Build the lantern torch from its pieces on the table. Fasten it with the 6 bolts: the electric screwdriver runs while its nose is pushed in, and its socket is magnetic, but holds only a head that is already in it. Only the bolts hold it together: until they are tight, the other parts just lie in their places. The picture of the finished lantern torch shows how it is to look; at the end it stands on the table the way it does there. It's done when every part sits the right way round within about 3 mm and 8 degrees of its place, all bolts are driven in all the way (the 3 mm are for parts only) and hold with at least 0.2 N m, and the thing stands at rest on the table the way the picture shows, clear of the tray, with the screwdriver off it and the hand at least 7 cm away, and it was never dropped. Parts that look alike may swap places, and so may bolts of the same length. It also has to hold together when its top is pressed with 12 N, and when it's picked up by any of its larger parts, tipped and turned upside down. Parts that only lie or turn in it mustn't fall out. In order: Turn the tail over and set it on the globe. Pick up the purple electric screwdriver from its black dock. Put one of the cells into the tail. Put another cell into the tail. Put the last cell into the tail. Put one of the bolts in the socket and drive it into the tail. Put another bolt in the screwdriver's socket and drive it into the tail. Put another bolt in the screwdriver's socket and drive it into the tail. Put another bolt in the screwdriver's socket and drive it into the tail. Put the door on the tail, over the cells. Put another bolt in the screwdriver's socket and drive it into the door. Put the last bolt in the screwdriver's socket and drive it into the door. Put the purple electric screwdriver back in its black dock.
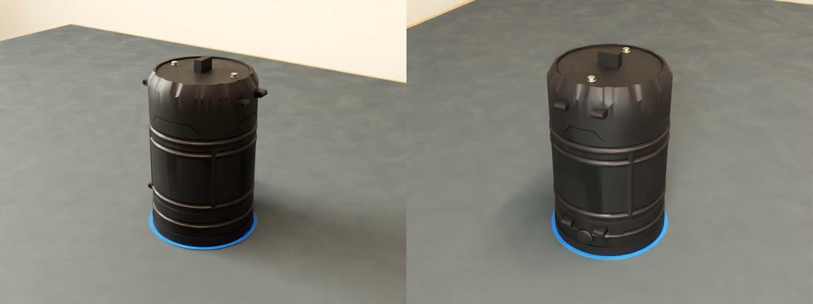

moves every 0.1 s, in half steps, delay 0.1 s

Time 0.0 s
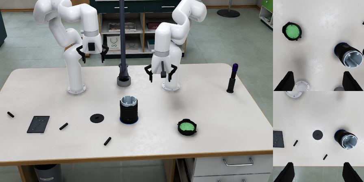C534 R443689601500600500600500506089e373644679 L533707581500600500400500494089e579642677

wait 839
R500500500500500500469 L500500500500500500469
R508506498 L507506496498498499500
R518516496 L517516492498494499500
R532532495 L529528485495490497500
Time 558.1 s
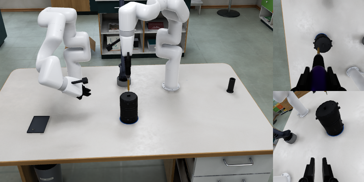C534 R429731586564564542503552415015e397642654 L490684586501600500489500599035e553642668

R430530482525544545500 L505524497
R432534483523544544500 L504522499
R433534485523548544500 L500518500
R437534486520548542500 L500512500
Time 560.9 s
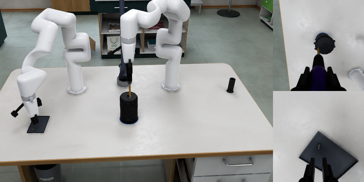C534 R357766569500600500441500580015e395645646 L491691585501600500489500599035e554641670

hold
hold
hold
hold
hold
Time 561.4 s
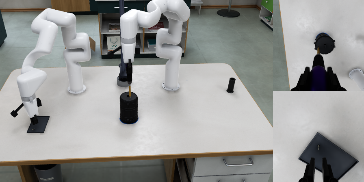C534 R356766569500600500441500580015e395645646 L491691585501600500489500599035e554641670

hold
hold
hold
hold
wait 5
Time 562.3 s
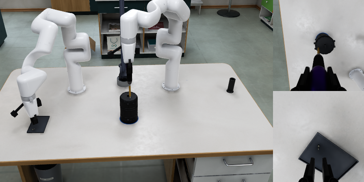C534 R356766569500600500441500580015e395645646 L491691585501600500489500599035e554641670

hold
hold
hold
hold
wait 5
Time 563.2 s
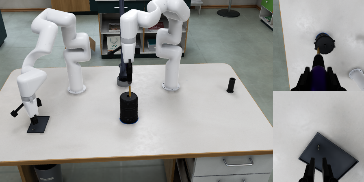C534 R356766569500600500441500580015e395645646 L491691585501600500489500599035e554641670

hold
hold
hold
hold
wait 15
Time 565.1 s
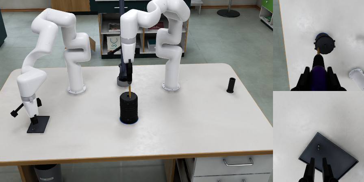C534 R356766569500600500441500580015e395645646 L491691585501600500489500599035e554641670

hold
hold
hold
hold
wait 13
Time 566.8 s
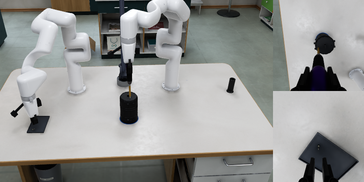C534 R356766569500600500441500580015e395645646 L491691585501600500489500599035e554641670

hold
hold
hold
hold
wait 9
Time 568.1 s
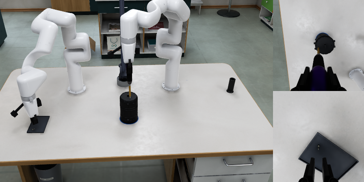C534 R356766569500600500441500580015e395645646 L491691585501600500489500599035e554641670

hold
hold
R500504500500500500496
R500516500500502500500
R502526501500504500500
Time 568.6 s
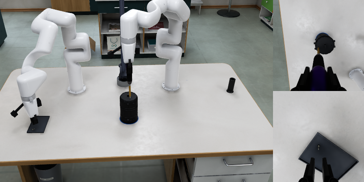C534 R356766569500600500441500581015e395645645 L491691585501600500489500599035e554641670

R502532501500504500506
R502530500500502500514
R500528500
R500522500
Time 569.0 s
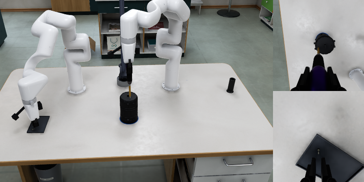C534 R357773569500600500443500582010e396647640 L491691585501600500489500599035e554641670

R498516500
R500512500500502500493
R500510500
R500506500
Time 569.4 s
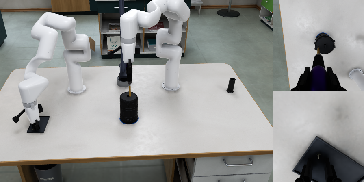C534 R357776569500600501443500582024e396648638 L491691585501600500489500599035e554641670

R498506500
R500506500
hold
R502504500500498500495
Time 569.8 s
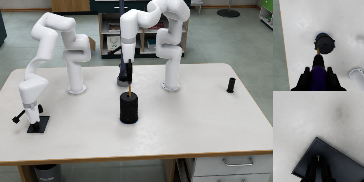C534 R356777569500600500443500582011e396648638 L491691585501600500489500599035e554641670

R502504500500498500495
R500504502500500500494
R499498502
hold
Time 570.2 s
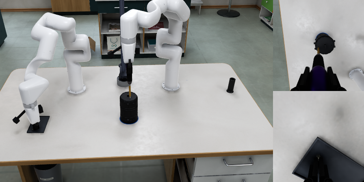C534 R357777569500600500443500582002e396648638 L491691585501600500489500599035e554641670

R500504500
hold
hold
hold
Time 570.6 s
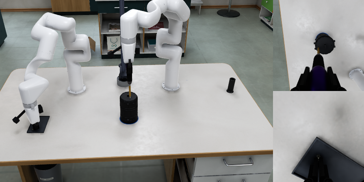C534 R357777569500600500443500582002e396648638 L491691585501600500489500599035e554641670

hold
hold
hold
hold
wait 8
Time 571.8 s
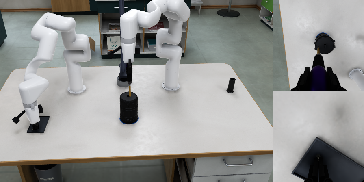C534 R357777569500600500443500582002e396648638 L491691585501600500489500599035e554641670

hold
hold
hold
hold
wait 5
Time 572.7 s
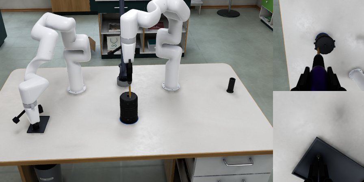C534 R357777569500600500443500582002e396648638 L491691585501600500489500599035e554641670

hold
hold
hold
hold
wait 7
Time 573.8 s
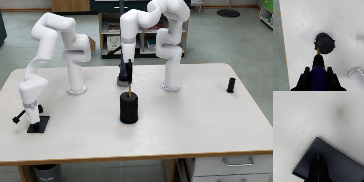C534 R357777569500600500443500582002e396648638 L491691585501600500489500599035e554641670

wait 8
L500500500
L498504500
L498508500
L500510500
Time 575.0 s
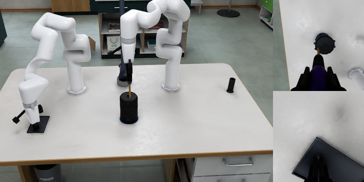C534 R357777569500600500443500582002e396648638 L491692585501600500489500599035e554641670

L500510500
L500506500
L500502500
L500502498
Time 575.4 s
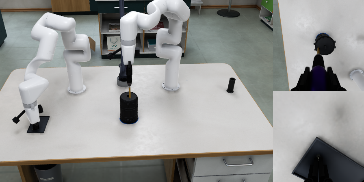C534 R357777569500600500443500582002e396648638 L491694585501600500489500599035e554641670

L501500498
L502502500
L502500501
L500500502
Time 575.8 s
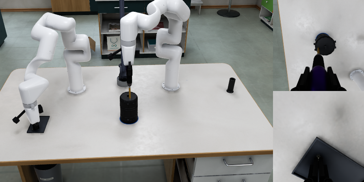C534 R357777569500600500443500582002e396648638 L491694585501600500489500599035e554641670

L500500502
L499502502
hold
L496500501
